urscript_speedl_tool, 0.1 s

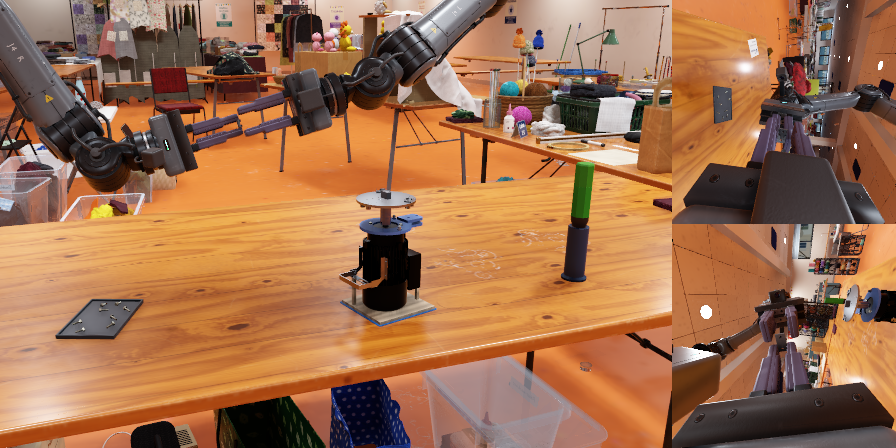R -167 149 1046, 93 -24 28, 29 94 -15, 11. L -137 137 1023, -93 24 -27, -29 -95 15, 24. Base. Camera 1236, 0 29 96, 100 1 0

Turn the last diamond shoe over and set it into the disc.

speedl(in_tool([0.000, 0.000, 0.000, 0.00, 0.00, 0.00]), a=5) # right
rq_move(255) # right
speedl(in_tool([0.000, 0.000, 0.010, 0.00, 0.00, 0.00]), a=5) # left
rq_move(189) # left
set_base([0.000, 0.000, 0.00])
